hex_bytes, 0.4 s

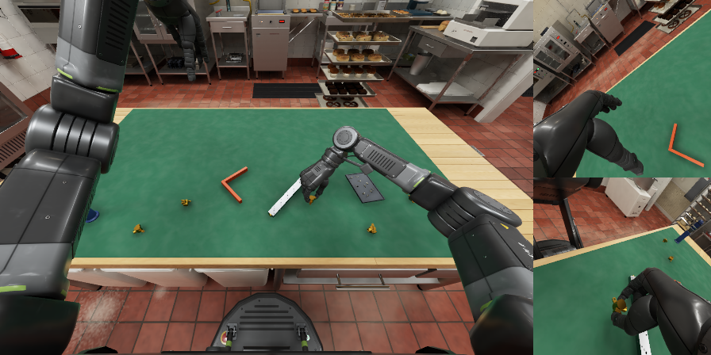R 158 516 350, 4 100 -8, -90 0 -43, 10, tips 15 28 124, 15 62 126, 7 45 62, -10 43 56, -22 42 51. L -163 146 478, 0 100 0, 0 0 -100, 96, tips 15 12 123, 21 -106 124, 4 -106 125, -13 -107 122, -28 -104 102. Base. Head 0 46. Camera 595, 0 76 65, 100 0 0

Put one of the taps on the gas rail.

5B0ACE7F58477EE569FFF8008008008008008008008008008008008008008008007F5801801800800800000800800800800800800800800800800800800800800800800800800800800
